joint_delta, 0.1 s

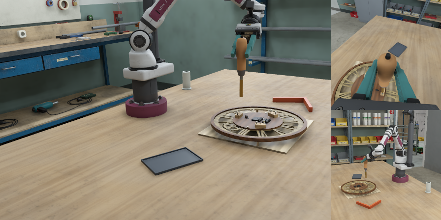R joints -38 34 94 -86 106 -80, 395 62 252, 22 -83 -51, -97 -26 0, 34. Camera 939 -892 428, -65 69 -31, 74 67 -6

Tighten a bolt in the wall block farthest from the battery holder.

R500502501501497504466
